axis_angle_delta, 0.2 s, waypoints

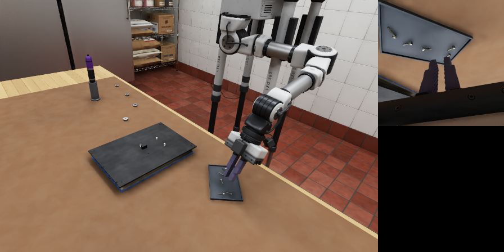R 653 370 53, 46 -5 -89, 10 100 -1, 12. Base. Camera 1101 641 529, -59 -61 -52, -74 67 6

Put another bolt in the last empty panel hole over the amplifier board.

position: -1.1 -1.3 2.4; rotation: 0.13 0.99 0.03 10.0
base: 0.0 0.0 0.0
